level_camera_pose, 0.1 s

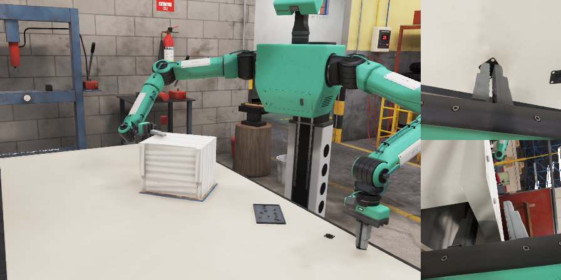R -182 368 1480, 77 1 -63, 1 -100 0, 36. L 430 523 969, 0 100 0, -53 0 85, 5. Base. Camera 559, 0 24 97, 100 -2 0
R455592620577501437501400500036 L608631492500600500447500585005 B500500500

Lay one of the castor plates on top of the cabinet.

R453592621 L608631492500600500447500585000
